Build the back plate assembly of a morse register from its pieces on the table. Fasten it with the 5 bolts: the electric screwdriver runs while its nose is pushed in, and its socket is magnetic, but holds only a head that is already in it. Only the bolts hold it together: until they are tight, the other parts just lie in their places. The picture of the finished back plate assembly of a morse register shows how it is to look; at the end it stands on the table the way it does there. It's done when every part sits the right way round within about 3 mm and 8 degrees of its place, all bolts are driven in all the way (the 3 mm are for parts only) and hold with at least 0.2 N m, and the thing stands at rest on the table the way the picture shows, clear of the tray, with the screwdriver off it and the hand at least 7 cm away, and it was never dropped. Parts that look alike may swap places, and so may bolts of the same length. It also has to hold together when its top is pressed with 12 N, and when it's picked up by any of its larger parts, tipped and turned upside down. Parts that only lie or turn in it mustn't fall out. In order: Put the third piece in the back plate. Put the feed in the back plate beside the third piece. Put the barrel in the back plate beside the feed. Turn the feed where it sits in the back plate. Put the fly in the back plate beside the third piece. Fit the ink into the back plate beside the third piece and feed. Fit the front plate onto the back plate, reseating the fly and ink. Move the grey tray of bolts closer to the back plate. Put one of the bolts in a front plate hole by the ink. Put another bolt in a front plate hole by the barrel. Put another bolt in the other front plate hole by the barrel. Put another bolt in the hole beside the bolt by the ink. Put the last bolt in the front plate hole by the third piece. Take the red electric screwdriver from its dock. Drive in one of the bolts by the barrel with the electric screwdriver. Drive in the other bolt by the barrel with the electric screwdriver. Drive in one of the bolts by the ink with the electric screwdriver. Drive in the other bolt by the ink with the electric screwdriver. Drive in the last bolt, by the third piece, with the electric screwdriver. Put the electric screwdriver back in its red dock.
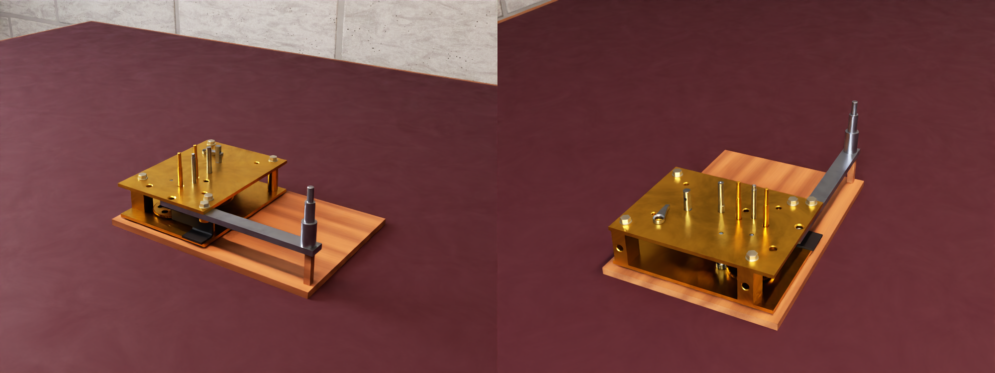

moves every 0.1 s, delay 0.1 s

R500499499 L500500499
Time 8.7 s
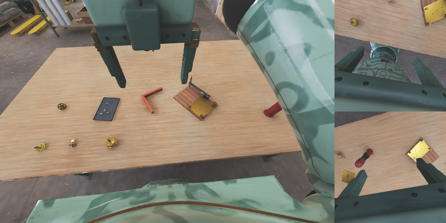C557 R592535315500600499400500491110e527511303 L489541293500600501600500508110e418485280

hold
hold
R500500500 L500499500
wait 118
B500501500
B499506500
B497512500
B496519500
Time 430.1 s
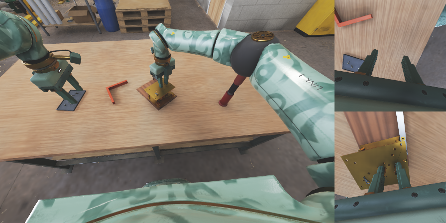C557 R490605356500600500573500568025e547538313 L408586322501600500507500400054e368538262

R474498463
R474500463
R476500467
R482499475
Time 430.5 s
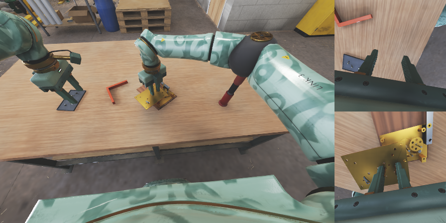C557 R480604342500600501574500567025e545539312 L408586322501600500507500400054e368538262

R488499483
R494499490
R498499495
hold
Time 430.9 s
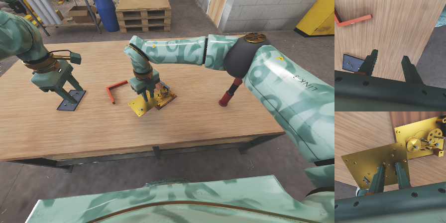C557 R474605335500600500574500567025e542539312 L408586322501600500507500400054e368538262

hold
R500498500
hold
hold
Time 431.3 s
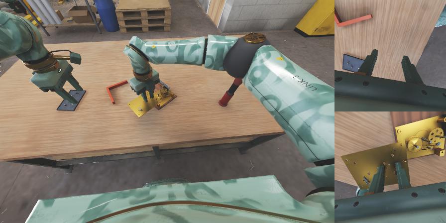C557 R474605334500600500574500568025e542539312 L408586322501600500507500400054e368538262

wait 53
R503497499
R508495498
R516492496
R527487494
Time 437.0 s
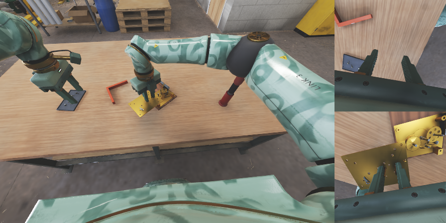C557 R476604334500600500574500568025e544539312 L408586322501600500507500400054e368538262

R537483492
R546480491
R550480491
R550479491
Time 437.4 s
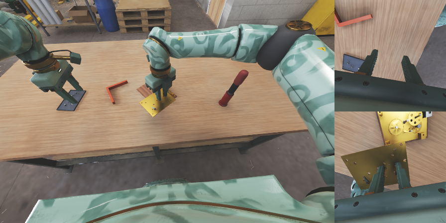C557 R493597331499600501574500568025e560534313 L408586322501600500507500400054e368538262

R550478491
R550478491
R550478491
R550479491500500500500
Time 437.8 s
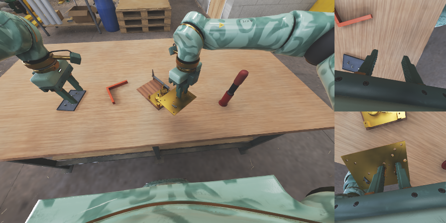C557 R514588327499600501574500568025e581528309 L408586322501600500507500400054e368538262

R550479491
R550478491
R550477491
R550478491
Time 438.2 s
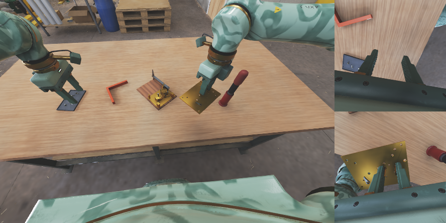C557 R535580324499600501573500568025e600524298 L408586322501600500507500400054e367538262

R550479490
R551478490
R548478490
R543480491
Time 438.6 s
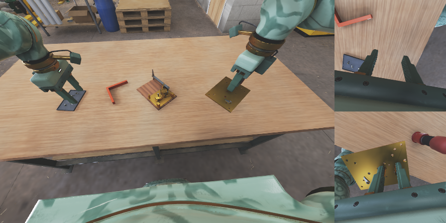C557 R556571320499600501573500568025e616521283 L408586322501600500507500400054e367538262

R535485493
R525489495
R514493497
hold
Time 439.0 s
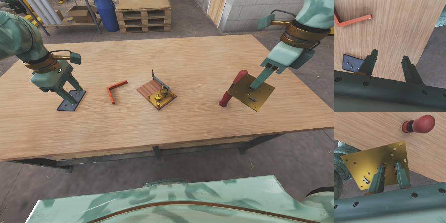C557 R569566317499600501574500568025e624522272 L408586322501600500507500400054e367538262

hold
hold
hold
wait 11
L501500500500501500460
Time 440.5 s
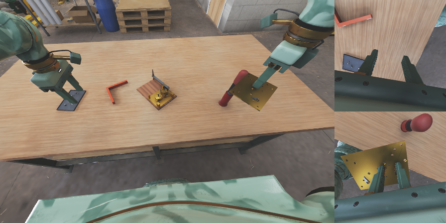C557 R570565317500600501574500568025e624522271 L408586322501600500507500400054e367538262

L506501501500503500460
L513503504500507500462
L524506508500513500500
L534509512500518500500
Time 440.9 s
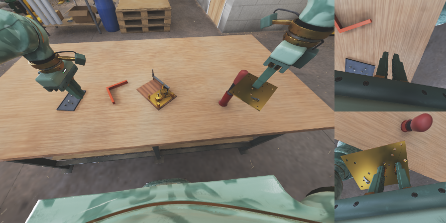C557 R570565317500600501574500568025e624522271 L412587323501600500500500400011e369539265

L542511516500523500500
L548513518500526500500
L550513518500527500500
L549512518500527500500
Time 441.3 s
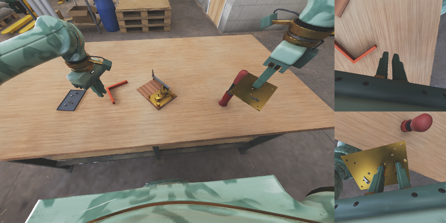C557 R570565317500600501574500568025e624522271 L430592330500600499466499406011e378543277

L550512517500528500500
L551513517500528500500
L551514518500528500500
L550514518500527499500
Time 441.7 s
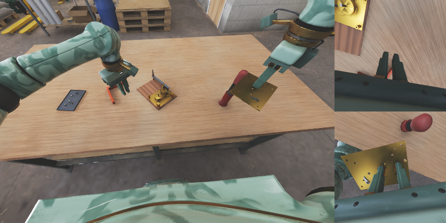C557 R570565317500600501574500568025e624522271 L452598338499600497431498427011e395548290

L549514518500527499500
L549513518500527499500
L549512518501527499500
L550512519501527499500
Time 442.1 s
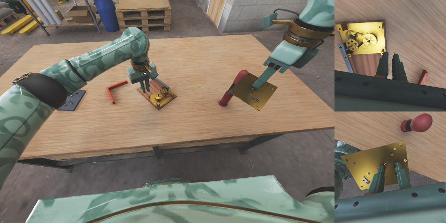C557 R570565317500600501574500568025e624522271 L473604346499600496408498460011e417554298

L546512517501525500500
L539510514501522500500
L528507510501516499500
R500498499 L517504506501510500500
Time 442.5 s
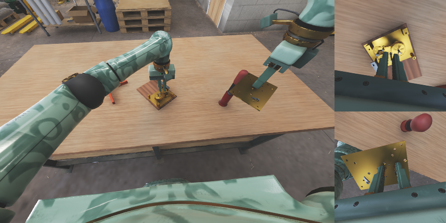C557 R570565317500600501574500568025e624522271 L491609352498600495400498494011e442556300

L508501504501505500500
hold
hold
hold
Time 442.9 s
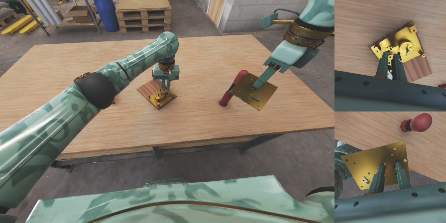C557 R570565317499600501574500568025e624522271 L495609353498600496400498500011e450555299

hold
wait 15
L500500499
L500502499
L500504500
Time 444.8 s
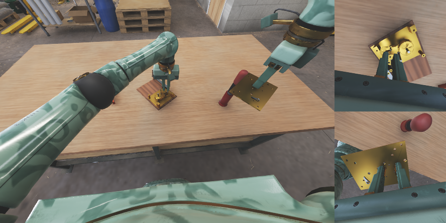C557 R570565317500600501574500568025e624522271 L495610354498600496400498500011e449555299

L499507500501499500500
L499510500
L498512500
L499512500
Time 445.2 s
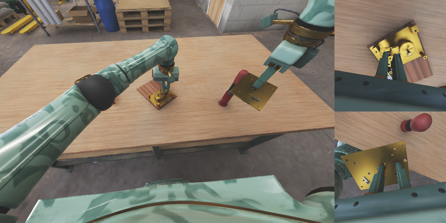C557 R570565317500600501574500568025e624522271 L494613354498600497400498499011e449556299

L499510500
L499507499
L499506499
L500505499
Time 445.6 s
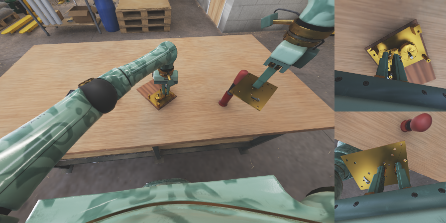C557 R570565317500600501574500568025e624522271 L494617354498600497400498499011e450558298

L500504499
L500503500
hold
hold
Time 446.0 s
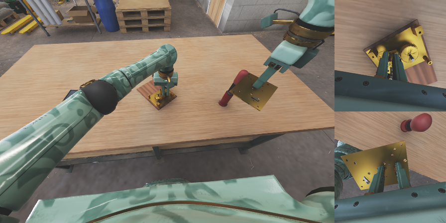C557 R570565317500600501574500568025e624522271 L494619354498600497400498499011e451559298

hold
L500500499
hold
hold
hold
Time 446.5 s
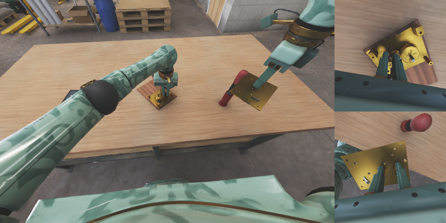C557 R570565317500600501574500568025e624522271 L494620354498600497400498499011e451559298

hold
L500499500500500500497
L500499500500500500508
L500499499500500500497
L499499499501500500497
hold
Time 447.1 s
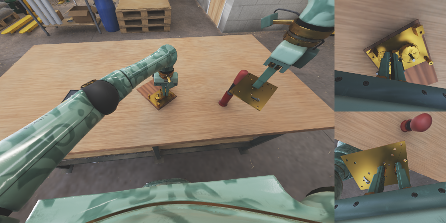C557 R570565317500600501574500568025e624522271 L494620354498600497400498499003e451559298

L500499499500500500500
hold
L500499500500500500496
hold
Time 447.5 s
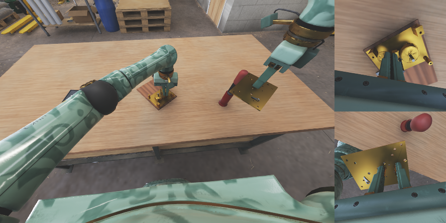C557 R570565317500600501574500568025e624522271 L494620354498600497400498499004e450559298

hold
L500499499500500500508
hold
hold
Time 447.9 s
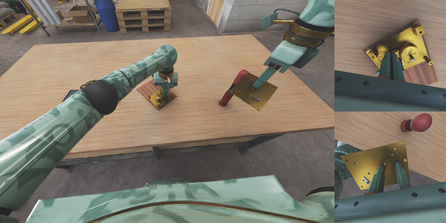C557 R570565317500600501574500568025e624522271 L494620354498600497400498499003e451559298

L500500500500500500508
hold
hold
hold
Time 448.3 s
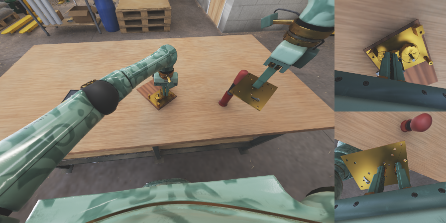C557 R570565317500600501574500568025e624522271 L494620354498600497400498499004e451559298

L499499499
L499499499500500500490
hold
hold
